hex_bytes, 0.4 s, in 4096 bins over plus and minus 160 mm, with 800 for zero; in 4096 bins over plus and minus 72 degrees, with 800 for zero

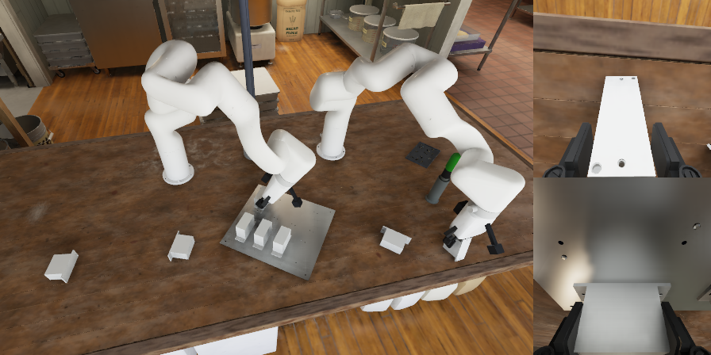R -3 814 705, -43 88 20, -42 0 -91, 66. L 602 804 524, -1 100 0, -96 -1 -29, 55. Camera 1624, 0 71 70, 100 0 0

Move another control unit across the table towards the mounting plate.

8008008008008008005F3800800800800800800D4A
